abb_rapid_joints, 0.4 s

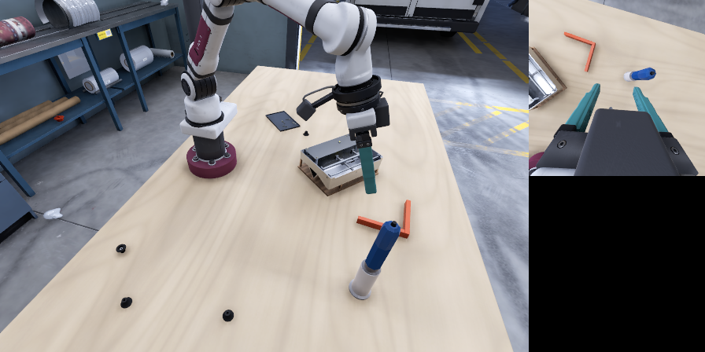R joints 31 30 73 -9 70 -62, 471 -244 273, 34 -2 -94, 11 -99 6, 62. Camera 400 -648 591, -23 71 -66, 95 30 0
MoveAbsJ [31.5,30.1,72.8,-8.8,70.5,-61.6], vmax, fine, tool0;
g_MoveTo 62.0;

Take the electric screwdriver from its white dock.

MoveAbsJ [34.8,33.3,64.6,-12.3,74.1,-48.1], vmax, fine, tool0;
